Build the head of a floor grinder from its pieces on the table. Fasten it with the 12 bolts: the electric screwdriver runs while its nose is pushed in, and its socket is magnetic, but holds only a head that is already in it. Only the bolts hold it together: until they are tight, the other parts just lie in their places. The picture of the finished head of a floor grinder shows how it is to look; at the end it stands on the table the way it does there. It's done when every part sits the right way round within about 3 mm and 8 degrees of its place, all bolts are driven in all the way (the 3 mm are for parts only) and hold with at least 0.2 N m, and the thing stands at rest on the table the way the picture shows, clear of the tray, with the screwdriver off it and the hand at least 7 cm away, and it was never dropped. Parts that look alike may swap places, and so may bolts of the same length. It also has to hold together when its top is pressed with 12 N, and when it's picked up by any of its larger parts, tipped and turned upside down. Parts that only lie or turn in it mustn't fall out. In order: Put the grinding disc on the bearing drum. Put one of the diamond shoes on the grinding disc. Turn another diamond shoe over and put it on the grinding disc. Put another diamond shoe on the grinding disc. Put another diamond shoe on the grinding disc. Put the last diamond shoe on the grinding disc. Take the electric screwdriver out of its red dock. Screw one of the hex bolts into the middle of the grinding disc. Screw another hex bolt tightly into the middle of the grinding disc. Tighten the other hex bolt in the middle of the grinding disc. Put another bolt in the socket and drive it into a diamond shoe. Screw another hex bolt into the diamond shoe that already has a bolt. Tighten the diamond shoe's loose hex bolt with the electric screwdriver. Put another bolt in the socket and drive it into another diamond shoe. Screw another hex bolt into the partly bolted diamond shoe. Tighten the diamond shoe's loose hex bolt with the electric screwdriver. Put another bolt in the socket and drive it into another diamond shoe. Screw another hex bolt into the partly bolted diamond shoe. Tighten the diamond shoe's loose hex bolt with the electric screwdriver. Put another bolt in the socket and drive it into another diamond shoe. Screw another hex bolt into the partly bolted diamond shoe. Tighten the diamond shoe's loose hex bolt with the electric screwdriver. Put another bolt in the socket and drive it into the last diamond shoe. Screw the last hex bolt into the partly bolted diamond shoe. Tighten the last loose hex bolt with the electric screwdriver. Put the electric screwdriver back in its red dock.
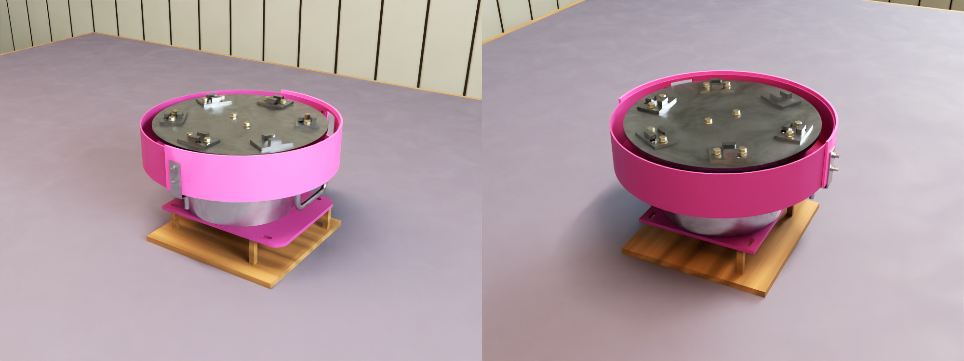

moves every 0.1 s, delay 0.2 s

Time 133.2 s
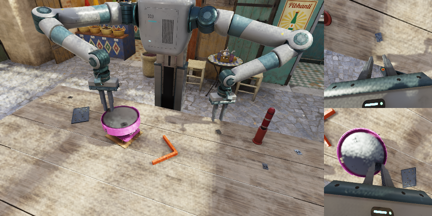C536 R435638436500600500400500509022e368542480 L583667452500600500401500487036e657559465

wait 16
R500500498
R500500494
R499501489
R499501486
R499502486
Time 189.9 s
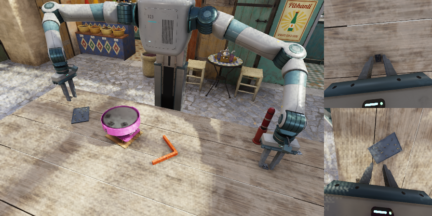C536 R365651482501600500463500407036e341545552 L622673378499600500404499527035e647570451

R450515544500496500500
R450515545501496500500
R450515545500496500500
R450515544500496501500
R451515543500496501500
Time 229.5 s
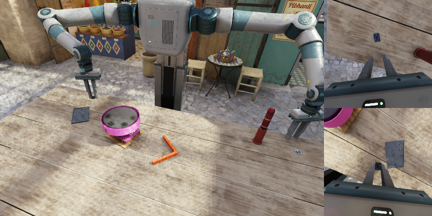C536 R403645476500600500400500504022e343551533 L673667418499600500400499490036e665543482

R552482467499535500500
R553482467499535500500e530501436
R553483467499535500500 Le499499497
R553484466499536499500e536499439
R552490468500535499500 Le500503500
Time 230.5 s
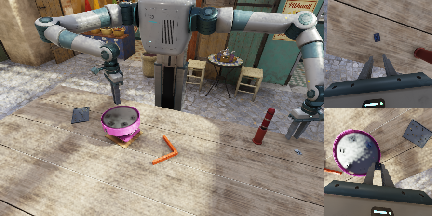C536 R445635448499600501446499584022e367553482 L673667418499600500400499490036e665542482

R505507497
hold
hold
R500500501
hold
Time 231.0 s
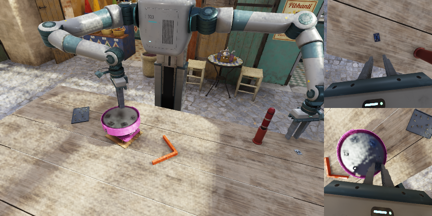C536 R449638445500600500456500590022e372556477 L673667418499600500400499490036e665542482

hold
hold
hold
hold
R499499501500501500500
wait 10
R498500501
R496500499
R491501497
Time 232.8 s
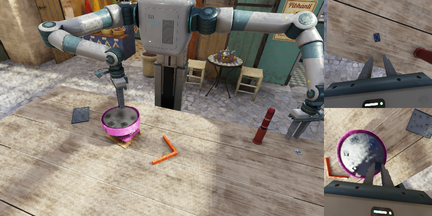C536 R449638445500600500457500590022e372557477 L673667418499600500400499490036e665542482

R488501495500499500500
R486502495
R487503495
R490504497
R494505498
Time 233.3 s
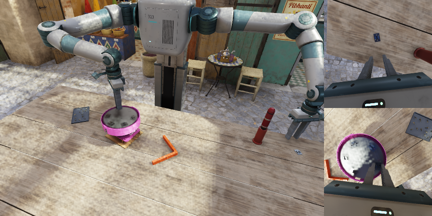C536 R446639443500600500456500590022e370557478 L673667418499600500400499490036e665542482

R497504500
R498503501
R499502501
hold
hold
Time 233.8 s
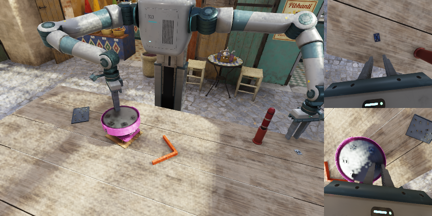C536 R444641442500600500456500590022e369557480 L673667418499600500400499490036e665542482

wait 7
R500500501
R500501501
hold
R500501502
hold
hold
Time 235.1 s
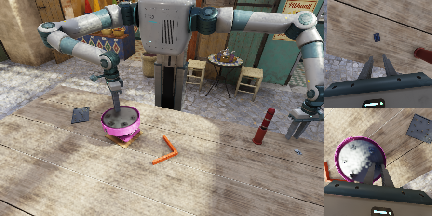C536 R444642442500600500456500590022e369558480 L673667418499600500400499490036e665542482

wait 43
R499500501
hold
hold
hold
R500499501
hold
hold
hold
hold
hold
hold
hold
hold
hold
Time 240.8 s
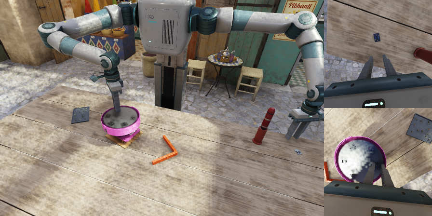C536 R444642442500600500456500590022e369558480 L673667418499600500400499490036e665542482

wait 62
L500499500
L500499495
R499500501 L499500488500499500500
L500500477
L500501468500498500500
L500502462
R500500501500500500515 L500504463500498500500
L500506469
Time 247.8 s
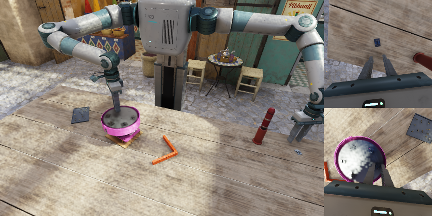C536 R444642442500600500456500590022e369558480 L673667410499600500401499489036e662547474

R500500502500500500494 L500507478
R499499502 L500508488499499499500
R499498502 L500507495
R499495501500500500496 L500507499e495503490
R499490501 L500505500
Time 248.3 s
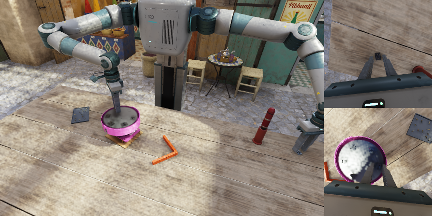C536 R444642442500600500456500590031e369558480 L673670399498600500401498487036e659551467

R497483502500498500500 L499503500
R493477506500495500500 L499502501
R483470511500489500500
R473467517500482500500
R463466522500476500500
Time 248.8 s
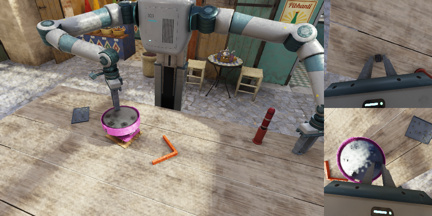C536 R443638443500600500454500589027e368555480 L673673399499600500401499487036e658552465

R456466526500471500500
R453466528500469500500
R451465528500468500500
R452465529500468500500e471477555
R452465528501468500500
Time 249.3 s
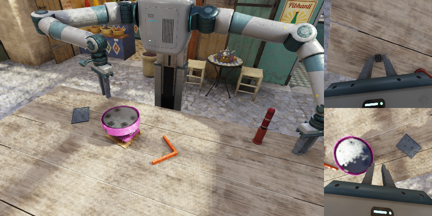C536 R429624451500600499428500569027e357546495 L673673399499600500401499487036e658552465

R454466528501468500500
R457470525501471500500
R466476520500477500500
R475483515500484501500
R486490508500491501500
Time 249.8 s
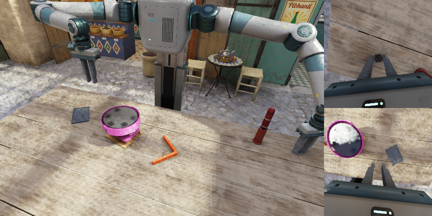C536 R408609463501600500404501527027e345537523 L673673399499600499401499487036e657551464

hold
R498498502
hold
hold
hold
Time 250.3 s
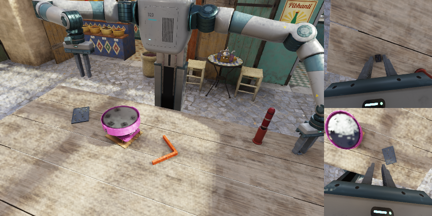C536 R404606466500600500401500517027e344536527 L673673399499600500401499487036e657551464

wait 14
L499499501
hold
L499499501500500501494
hold
L498499501500500500493
hold
L499499501
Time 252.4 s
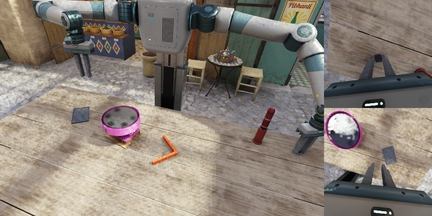C536 R404606466500600500401500517027e344536526 L673672399499600500401499487023e657551464

hold
L499499501500500500494
hold
L499499501500500500494
hold
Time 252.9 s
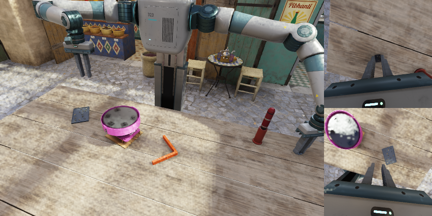C536 R404606466500600500401500517027e344536527 L673673399499600500401499487021e657551464

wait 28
L500497501
L500493501
L497487501
L491479501500499500500
L481473500500498500500
L469469500500497500500
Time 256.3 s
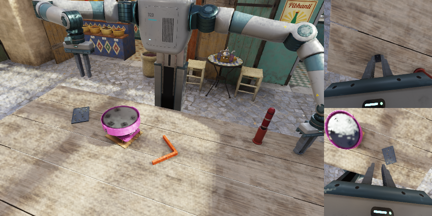C536 R404606466500600500401500517027e344536527 L673671399499600500401499487021e658551464

L458467500500496501500
L448466499500495501500
L442467499500494501500
L439468499500493500500
L437470499500493500500
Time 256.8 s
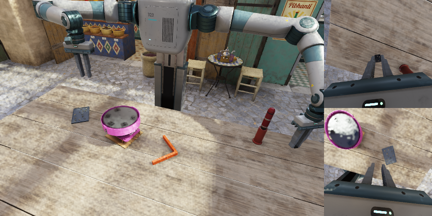C536 R404606466500600500401500517027e344536527 L660660399499600500402499483021e661545471

L437472500500493500500
L435476500500494501500
L433480501500493501500
L432484502500493501500
L431487503501493500500
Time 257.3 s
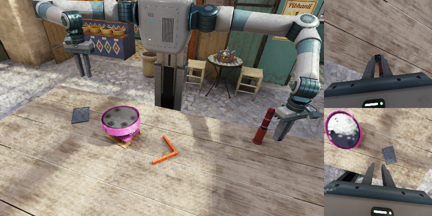C536 R404606466500600500401500517027e344536526 L635648398500600500404500473021e661544472

L431489503501493500500
L431492503500493500500
L431493504500493501500e483511466
L431494506500493501500
L431493506500493501500
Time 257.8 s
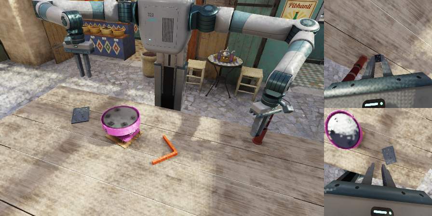C536 R404606466500600500401500517027e344536526 L607643399500600500407500464021e657547463

L432493507500493500500
L432493508500493500500
L432494510500492500500
L432494511500492500500
L432494512500493501500e460513457
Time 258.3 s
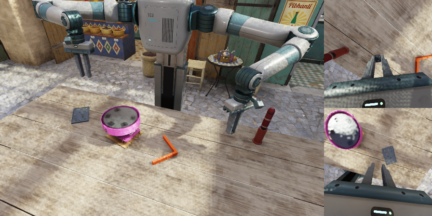C536 R404606466500600500401500517027e344537527 L579641402500600500411500454021e648552448

L432494513500493501500
L433494515500493501500
L433494516500493500500
L433494518500492500500
L434495519500492500500e443512463
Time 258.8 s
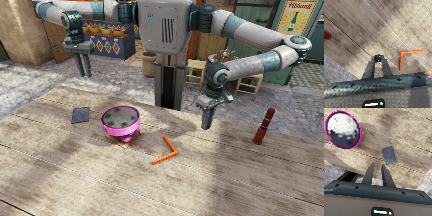C536 R403606466500600500401500517027e344537527 L551639407500600500416500445021e632557431

L434495521500492501500
L435494521500493501500
L435494522500493501500
L435494523500493500500e432510474
L435495524500493500500
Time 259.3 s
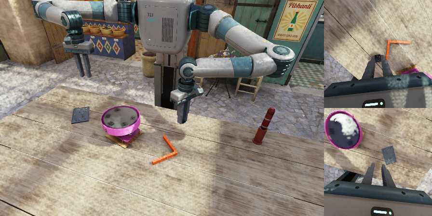C536 R403606466500600500401500517027e344536527 L521636416500600500424500435021e604564414

L436494525500492500500
L437495526500492501500
L437494528500492501500e428507489
L437494528500493501500
L438495528500493500500
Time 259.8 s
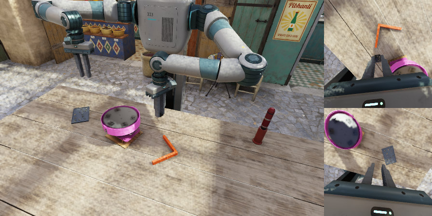C536 R403606466500600500401500517027e344536527 L495635426500600500431500427021e575568407

L438496529500493500500
L440498529500493501500
L442502529500493501500
L448506525500493501500e444525517
L458510520e454535521
